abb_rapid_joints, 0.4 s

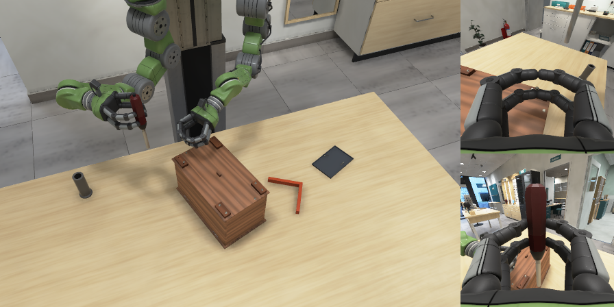R joints 54 -17 73 72 137 -116 79, 480 -326 1196, 71 70 7, 71 -71 -3, 23, tips 19 -20 145, 18 19 145, -18 19 145, -18 -20 145. L joints -36 -30 70 80 42 -62 86, 480 -199 1026, 51 -79 -33, -83 -55 3, 0, tips 18 7 130, 18 -6 129, -18 -7 130, -18 6 130. Torso joints 657. Base. Camera 1341 -361 1988, -61 23 -76, 34 94 0
T_ROB_R: MoveAbsJ [53.9,-17.1,73.2,72.0,137.0,-115.9,78.6], vmax, fine, tool0;
T_ROB_R: g_MoveTo 22.5;
T_ROB_R: Set_thumb [18.8,-19.8,145.1];
T_ROB_R: Set_index [18.4,18.8,145.4];
T_ROB_R: Set_middle [-18.4,18.9,145.5];
T_ROB_R: Set_ring [-18.4,-19.6,145.2];
T_ROB_L: MoveAbsJ [-36.1,-30.0,69.6,79.9,41.6,-61.7,85.7], vmax, fine, tool0;
T_ROB_L: g_MoveTo 0.0;
T_ROB_L: Set_thumb [18.4,7.2,129.9];
T_ROB_L: Set_index [18.4,-6.2,129.3];
T_ROB_L: Set_middle [-18.4,-6.8,129.6];
T_ROB_L: Set_ring [-18.4,6.3,129.8];
Set_torso [657.1];
Set_base [0.0,0.0,0.0];

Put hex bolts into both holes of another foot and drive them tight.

T_ROB_R: MoveAbsJ [54.0,-17.2,73.2,72.1,137.0,-115.9,78.6], vmax, fine, tool0;
T_ROB_R: g_MoveTo 7.7;
T_ROB_R: Set_thumb [19.0,2.3,135.1];
T_ROB_R: Set_index [17.4,-15.3,127.4];
T_ROB_R: Set_middle [-19.4,-15.0,127.5];
T_ROB_R: Set_ring [-19.4,14.4,127.2];
T_ROB_L: MoveAbsJ [-38.5,-25.5,54.7,78.5,54.9,-35.5,56.1], vmax, fine, tool0;
T_ROB_L: Set_thumb [18.4,6.1,129.4];
T_ROB_L: Set_index [18.4,-4.8,128.6];
T_ROB_L: Set_middle [-18.4,-5.2,128.9];
T_ROB_L: Set_ring [-18.4,4.9,129.1];
